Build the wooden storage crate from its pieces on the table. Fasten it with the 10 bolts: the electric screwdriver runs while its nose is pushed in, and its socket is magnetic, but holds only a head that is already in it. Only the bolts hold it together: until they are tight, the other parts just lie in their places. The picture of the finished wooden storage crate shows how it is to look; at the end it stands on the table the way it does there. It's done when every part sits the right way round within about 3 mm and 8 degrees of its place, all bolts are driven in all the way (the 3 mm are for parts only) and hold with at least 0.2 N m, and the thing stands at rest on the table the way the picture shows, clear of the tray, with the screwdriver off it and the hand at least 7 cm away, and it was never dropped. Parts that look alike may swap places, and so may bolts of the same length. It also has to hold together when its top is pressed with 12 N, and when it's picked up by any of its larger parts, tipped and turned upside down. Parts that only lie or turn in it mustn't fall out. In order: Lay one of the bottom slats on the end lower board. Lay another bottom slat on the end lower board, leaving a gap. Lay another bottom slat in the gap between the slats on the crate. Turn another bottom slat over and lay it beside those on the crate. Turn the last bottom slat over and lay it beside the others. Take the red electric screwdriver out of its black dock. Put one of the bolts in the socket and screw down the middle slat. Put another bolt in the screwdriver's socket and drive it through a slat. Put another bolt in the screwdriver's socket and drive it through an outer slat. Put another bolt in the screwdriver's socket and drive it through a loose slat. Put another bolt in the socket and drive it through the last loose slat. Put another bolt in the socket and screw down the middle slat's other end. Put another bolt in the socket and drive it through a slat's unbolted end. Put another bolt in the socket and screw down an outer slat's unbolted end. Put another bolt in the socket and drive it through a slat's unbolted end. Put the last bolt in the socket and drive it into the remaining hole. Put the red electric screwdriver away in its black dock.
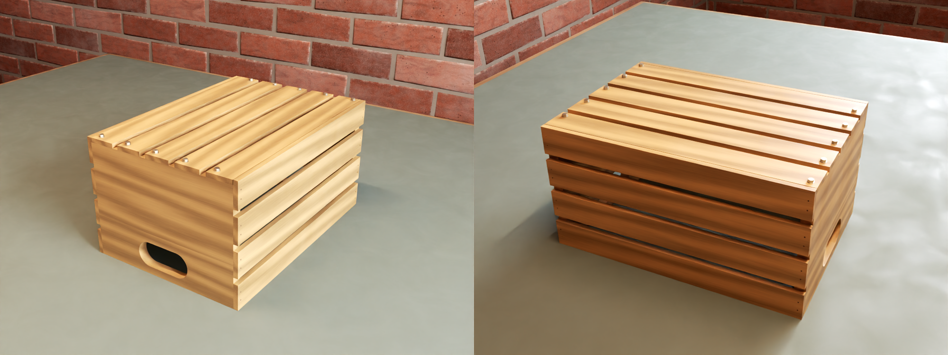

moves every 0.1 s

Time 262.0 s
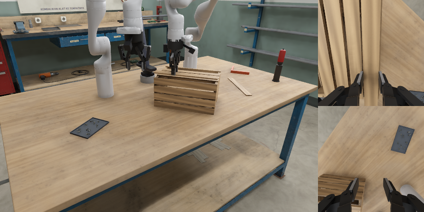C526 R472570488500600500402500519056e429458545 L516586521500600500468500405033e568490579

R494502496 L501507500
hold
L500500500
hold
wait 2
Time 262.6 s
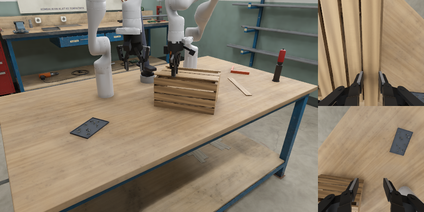C526 R471570487499600500402499518056e429459545 L516587521500600500468500405033e568491579

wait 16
L500502500
L501506500
L501507500
L501505500
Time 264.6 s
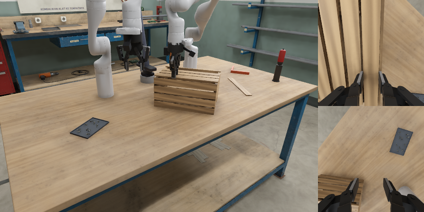C526 R471570487499600500402499518056e429459545 L517589521500600500468500405033e568492578

L500502500
L500503500
hold
L499501499
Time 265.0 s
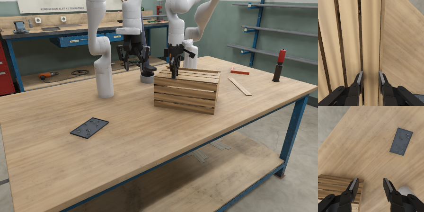C526 R471570487499600500402499518056e429459545 L517591521500600500468500405033e568492578

hold
hold
hold
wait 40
L500500500500500500514
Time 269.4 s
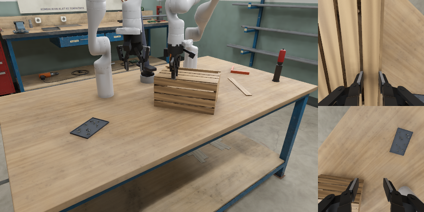C526 R471570487499600500402499518056e429459545 L517590521500600500468500405033e568492578

L500500500500500500510
hold
hold
hold
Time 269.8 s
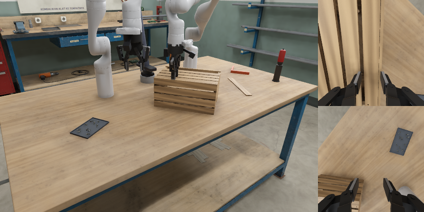C526 R471570487499600500402499518056e429459545 L517590521500600500468500405043e568492578

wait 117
L500493500
L500483500
L504471502500497500500
L512464507500493500500
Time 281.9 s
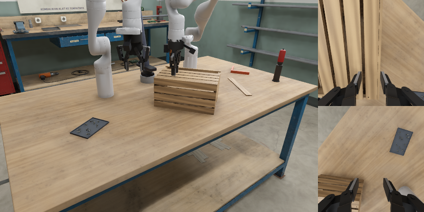C526 R471570487499600500402499518056e429459545 L517584521500600500469500405043e568490580

L525465513500486500500
L536471520500479500500
L544484525501476500500e524477535
L547491527501476500513
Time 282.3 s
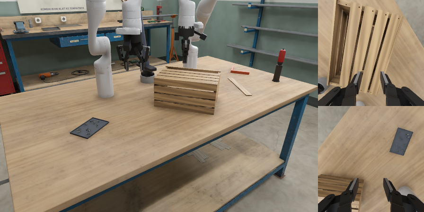C526 R471571487500600500402500518056e429459545 L529572528500600499492499400043e575479593

L547500528501477500500
L547504528500477500500
L545508529501478500500
L545508529501479500500
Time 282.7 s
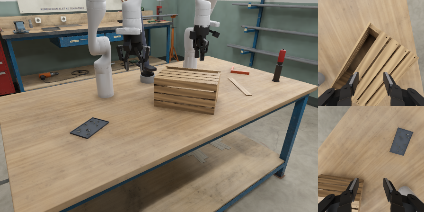C526 R471571487500600500402500518056e429459545 L551573541500600500530500405056e582471610

L546510529500479500500
L546512530500480500500
L547514528500480500500
L547515526500480500500
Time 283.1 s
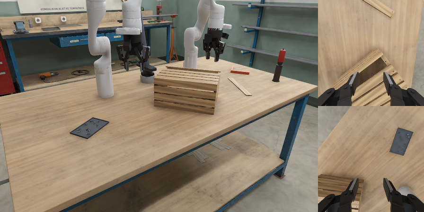C526 R471571487500600500402500518056e429459545 L571578553500600500557500418056e585466623

L547517525500480500500
L545519527500480500500
L544519527500480500500e510499515
L543520526500480500500
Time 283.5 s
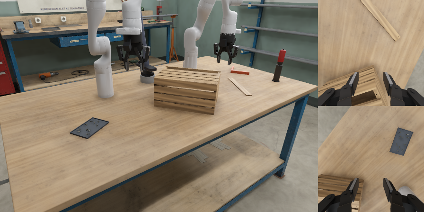C526 R471571487500600500402500518056e429459545 L590586564500600500579500439056e588465631

L543522525500480500500
L543523524500479500500
L543524524500479500500
L542524525500479500500
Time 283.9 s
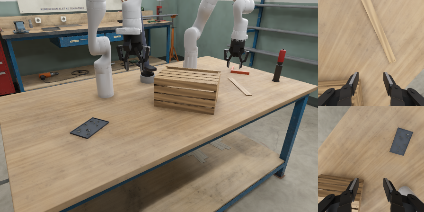C526 R471570487500600500402500518056e429459545 L609596574499600500594501466056e594467634

L538525524500479499500
L534525522500480499500
L528526519500482499500
L525524516500485499500
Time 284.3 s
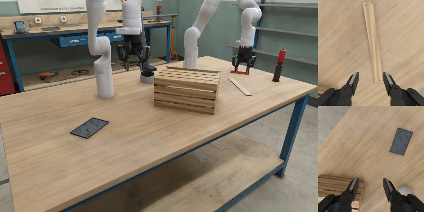C526 R471570487500600500402500518056e429459545 L624607584499600500600501495056e602470633

L518522511500489499500
L514520508500492499500
L508517505500496500500
L504514503500498500500
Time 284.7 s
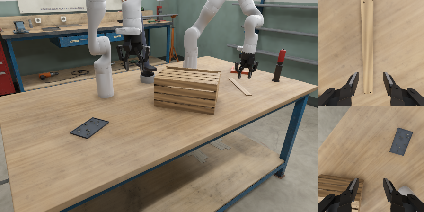C526 R471570487500600500402500518056e429459545 L630616588499600500600501508056e608474631

L502508500
hold
hold
hold
hold
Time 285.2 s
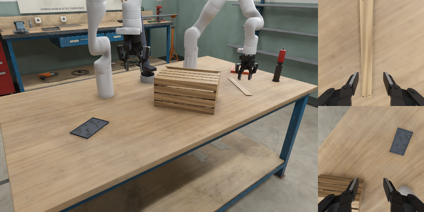C526 R471570487499600500402499518056e429459545 L631618588500600500600500508056e609475630

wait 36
L500501500500500500492
L498506497
L496512493500501500500
L495514490
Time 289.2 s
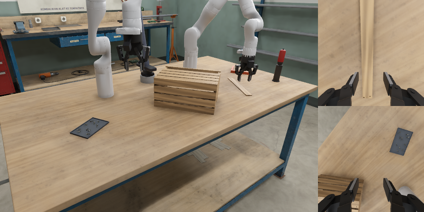C526 R471570487499600500402499518056e429459545 L630620586500600500600500508056e610476627

L495514490
L496514491
L496515492500501500500
L498514495
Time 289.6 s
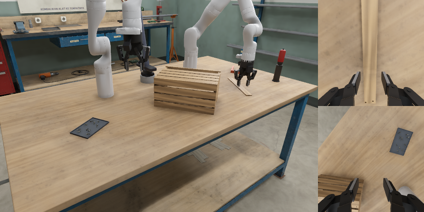C526 R471570487499600500402499518056e429459545 L628626582500600500600500507048e612480621

L498512498
L500509501
L500505500
L500503500
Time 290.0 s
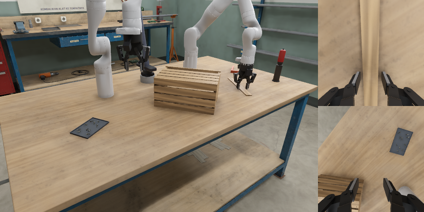C526 R471570487499600500402499518056e429459545 L628630582500600500600500507048e614482619

hold
hold
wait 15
L500499500
hold
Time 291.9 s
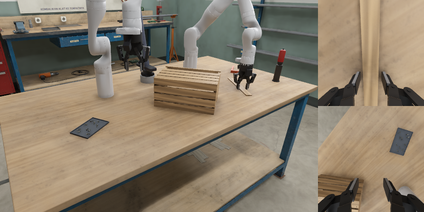C526 R471570487499600500402499518056e429459545 L628631582500600500600500507048e614482618

hold
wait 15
L500499500500500500460
L500499500500500500460
L500500500500500500460
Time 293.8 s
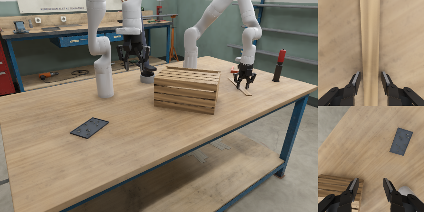C526 R471570487499600500402499518056e429459545 L628630582500600500600500507047e614482619

L500500500500500500460
L500501500
hold
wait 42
R503498499502498498500 L500498500
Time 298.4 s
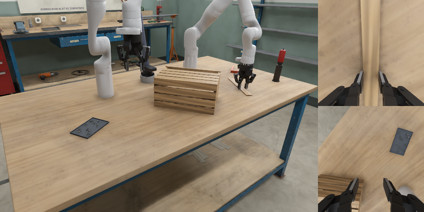C526 R471570487499600500402499518056e429459545 L628630582500600500600500507033e614482619

R507496497505495493500 L500493500
R514495498509493489500 L501487500
R521495501510492486500 L501483501
R527496504511491483500 L498474499498495502500
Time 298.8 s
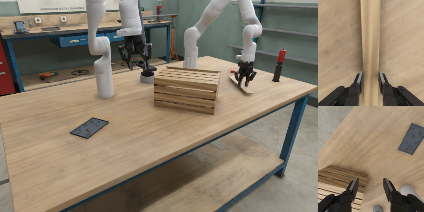C526 R477569486513599511401512509056e429459540 L628626582500600500600500507033e612479621

R531496506511490481500 L493463496496486505500
R534496507510490480500 L489459493495477508500
R536496508510491480500 L486464492494470512500
R537496509510491479500 L483469490493466515500
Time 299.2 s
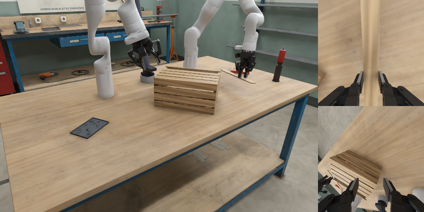C526 R491567489536589528407538499056e430462530 L624610580491599492593511536033e605472633

R538496510509491478500 L480472489494465517500
R539496511508492477500 L476474488496466518500e496495519
R539497511507493476500 L475475488498466520500
R539498512507494476500 L474476487499467521500
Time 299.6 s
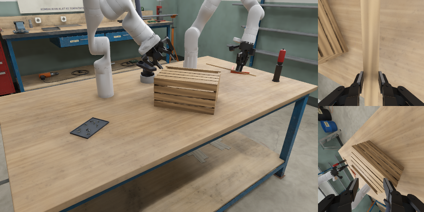C526 R507565493557570543425566494056e430467517 L614599575475594477558533575033e603469640

R538498512506494476500 L474477486500468522500
R537498512506495476500 L472478486502469524500
R536497511505496476500 L471478485504469525500
R534497511505497476500 L469480485505471526500
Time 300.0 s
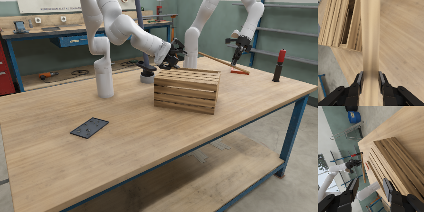C526 R523564498573544553452587494056e430476501 L602589569459584465505541591033e600468643

R533497511504498477500 L467480484506472527500
R531499511504499478500 L468481484508473528500
R529499511504499478500 L469481484509475528500
R525500510503500481500 L469482484510477529500
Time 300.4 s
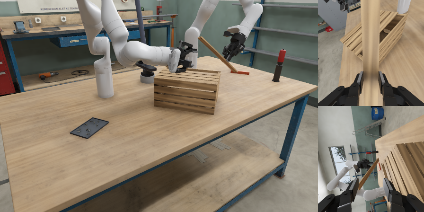C526 R535564501580520556478598497056e431490485 L590582563447572456461525589033e600467642

R521500509502501485500 L469483483511478530500
R517501509502501489500 L469484483513480530500
R513502507501500494500 L468485483514482531500
R509501506500500497500 L467486484515483532500e517510490
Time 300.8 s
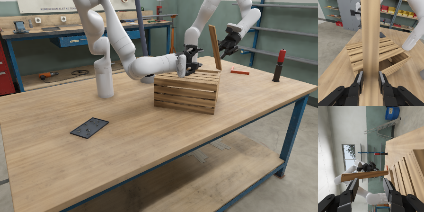C526 R544564505583501556499600499056e434501477 L575574555433553448431480570033e603469638

L467487484515484533500
L469487484516486533500
L469488484518489533500
L470489484519491533500
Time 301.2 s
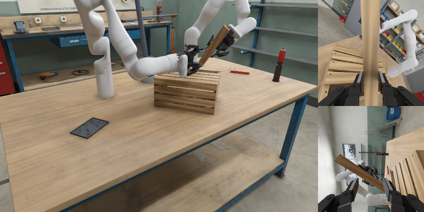C526 R545564506583501556500600499056e435501477 L563569549425535444437439547033e610475632

L471491484519492533500
L472493484519494533500
L472495484519496533500
L474496486517498528500
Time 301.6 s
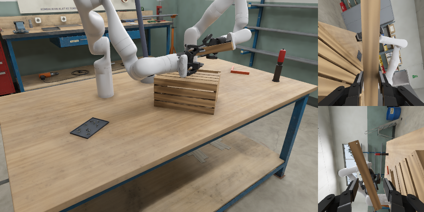C526 R545564506583501556500600499056e435501477 L549565541418511443478404514033e618485620

L477498488513499521500
L482500490508499513500e510519483
L486501493504500507500
L491501495
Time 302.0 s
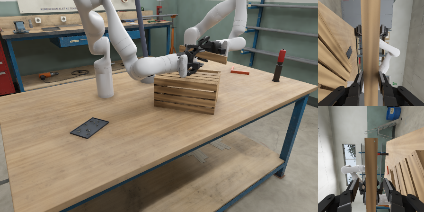C526 R545564506583501556500600499056e435501477 L541564537418500443500400500033e622493612

L496501498500500501500
hold
L500500500
hold
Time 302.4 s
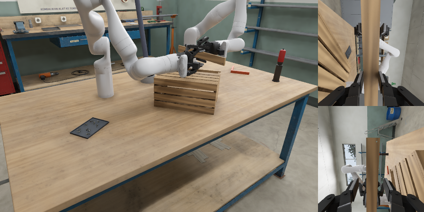C526 R545564506583501556500600499056e435501477 L540565536418500443501400500033e623494611

hold
hold
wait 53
R503501502501500500492
R508502507502500501500
